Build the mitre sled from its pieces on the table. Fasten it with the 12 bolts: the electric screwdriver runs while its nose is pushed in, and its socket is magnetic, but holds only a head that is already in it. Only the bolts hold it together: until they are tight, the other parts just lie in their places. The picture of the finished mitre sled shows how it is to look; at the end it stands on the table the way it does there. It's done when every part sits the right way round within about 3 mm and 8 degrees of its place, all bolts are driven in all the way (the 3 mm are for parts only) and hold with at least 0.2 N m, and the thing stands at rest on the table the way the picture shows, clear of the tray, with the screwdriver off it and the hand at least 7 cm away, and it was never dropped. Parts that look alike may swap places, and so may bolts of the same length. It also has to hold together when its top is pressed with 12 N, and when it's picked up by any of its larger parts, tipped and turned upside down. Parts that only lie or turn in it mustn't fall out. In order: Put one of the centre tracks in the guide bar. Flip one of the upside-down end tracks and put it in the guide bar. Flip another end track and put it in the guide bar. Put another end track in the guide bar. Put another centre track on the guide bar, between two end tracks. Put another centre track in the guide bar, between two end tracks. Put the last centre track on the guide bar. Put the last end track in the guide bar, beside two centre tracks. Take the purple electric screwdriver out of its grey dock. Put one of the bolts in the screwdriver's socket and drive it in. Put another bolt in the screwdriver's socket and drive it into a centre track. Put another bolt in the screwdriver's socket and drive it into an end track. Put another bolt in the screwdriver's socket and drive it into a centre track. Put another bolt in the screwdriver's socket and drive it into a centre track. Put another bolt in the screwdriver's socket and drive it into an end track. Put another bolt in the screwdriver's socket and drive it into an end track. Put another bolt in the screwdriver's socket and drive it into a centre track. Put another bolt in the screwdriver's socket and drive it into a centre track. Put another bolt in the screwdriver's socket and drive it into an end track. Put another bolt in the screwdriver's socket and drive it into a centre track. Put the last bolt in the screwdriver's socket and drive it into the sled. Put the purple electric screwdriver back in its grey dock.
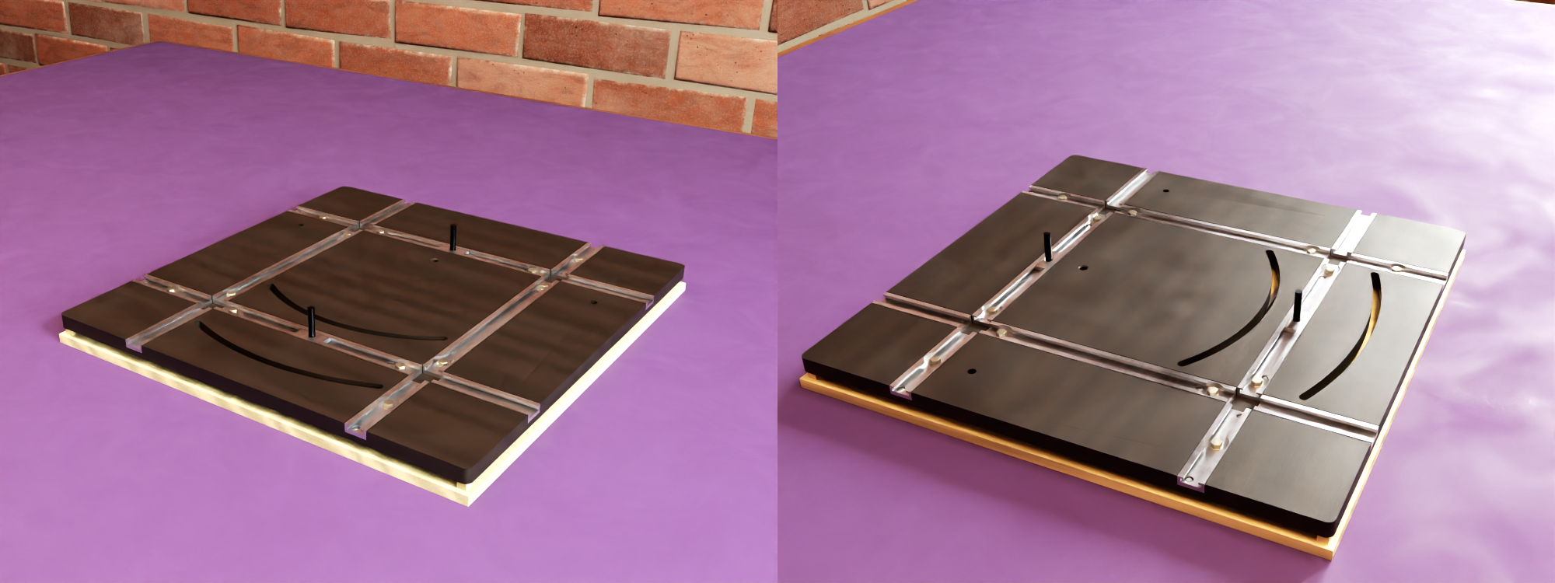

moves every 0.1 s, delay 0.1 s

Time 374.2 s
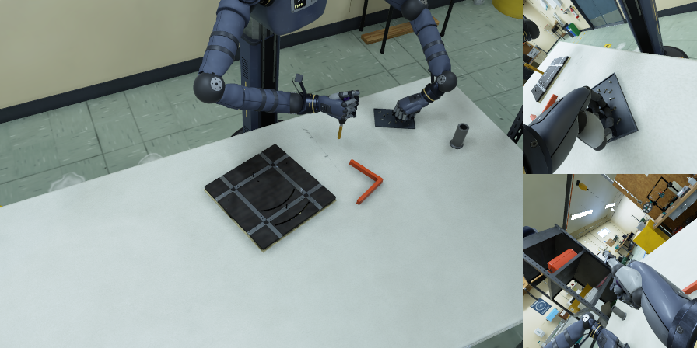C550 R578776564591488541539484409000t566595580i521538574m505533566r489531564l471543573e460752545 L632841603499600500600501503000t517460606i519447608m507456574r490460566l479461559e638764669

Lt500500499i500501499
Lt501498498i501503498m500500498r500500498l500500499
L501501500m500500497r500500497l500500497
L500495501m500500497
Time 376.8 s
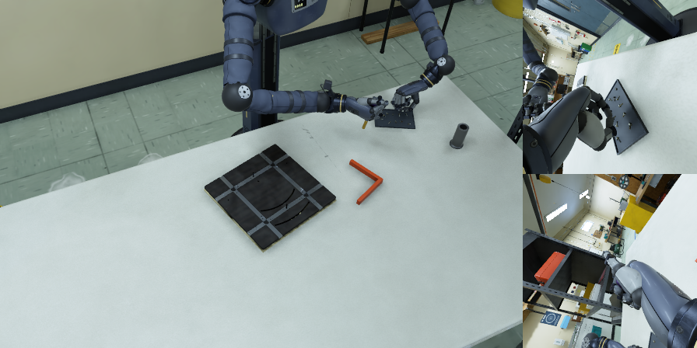C550 R606779567589471536542520411000t566595580i521538573m505532565r489530564l471543573e488764547 L629832604487586450599508488000t518460606i519447608m507456568r490459561l478460555e639767694

R546509517511500501500 L495501503483498501500
R545510519508500501500e544512518 L494502503483497500500
R542509521506500501500 L493504502483496500500
R539508522504500501500 L493506502484495499500
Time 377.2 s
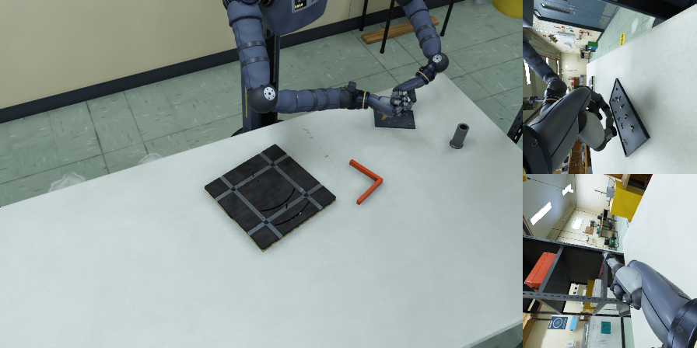C550 R626783574588466532543532416000t566595580i521538573m505532565r489530563l471543573e506770555 L627832604488570430599506489000t517461606i519448608m507456568r490459561l478460555e635770703

R529510520503500501500e530508520 L492506502485494498500
R518512517 L492506502486493497500
R507513513 L494505502489495497500
R501513511 L496503502494497498500
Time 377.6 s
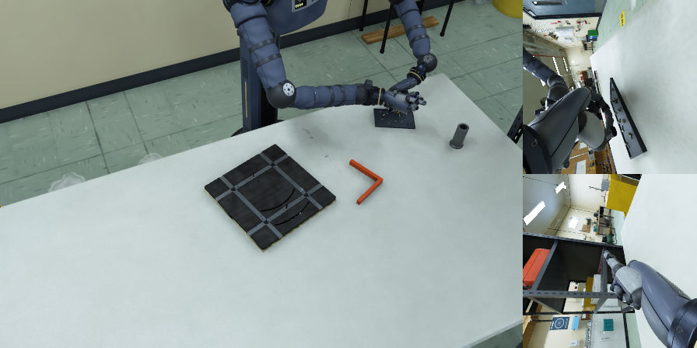C550 R637788583588464531543535417000t566595580i521538573m505532565r489530563l471543573e516774563 L624835605497554416600501497000t517461606i519448608m507456568r490459561l478460555e630774711

R499510507 L498501500497498500500
R499506504 L499500500499499500500
R500502502
R500500501501500501500
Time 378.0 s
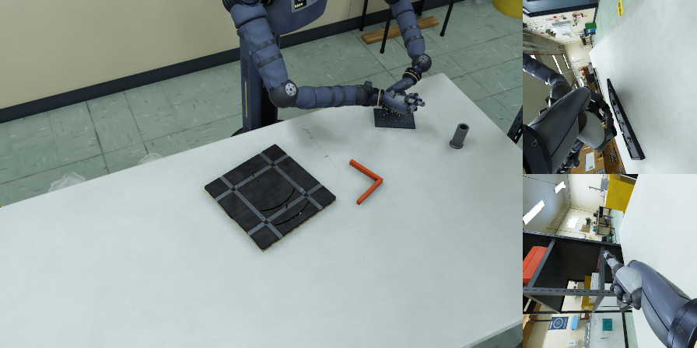C550 R637792585588465531543536417000t566595580i521538573m505532565r489530563l471543573e516776565 L623835605500550414600500500000t517461606i519448608m507456568r490459561l478460555e629775712

L500500500
hold
hold
hold
hold
